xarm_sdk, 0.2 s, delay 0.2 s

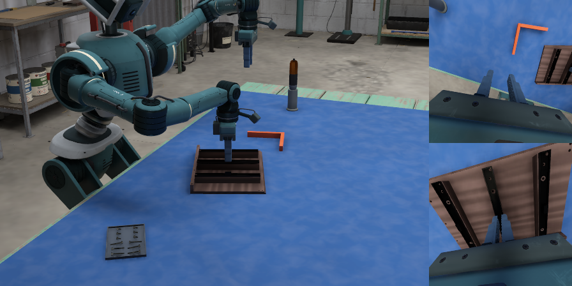R 447 -39 51, 0 -1 -100, 36 -93 1, 7. L 373 328 257, 0 1 -100, 16 -99 -1, 32. Base. Camera 1077 -1562 747, -38 85 -37, 92 40 -1
right.set_servo_cartesian([446.9, -38.9, 50.6, 179.6, 0.0, 21.1])
right.set_gripper_position(53)
left.set_servo_cartesian([373.3, 328.2, 257.0, -179.7, -0.1, 9.3])
left.set_gripper_position(248)
base.move(0.0, 0.0, 0.0)

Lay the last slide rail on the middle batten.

right.set_servo_cartesian([446.1, -38.7, 47.5, 179.6, -0.1, 21.1])
right.set_gripper_position(0)
left.set_servo_cartesian([373.3, 328.2, 256.9, -179.7, -0.1, 9.4])
